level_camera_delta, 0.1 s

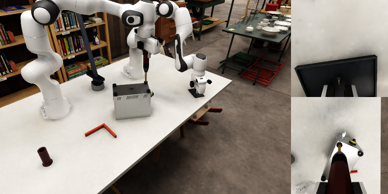R 7 462 1069, -1 100 0, 55 0 -83, 34. L 388 822 1232, 5 100 1, 14 0 -99, 13. Camera 847, 0 58 81, 100 0 0

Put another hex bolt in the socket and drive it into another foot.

R500504500501500499490 L500500500
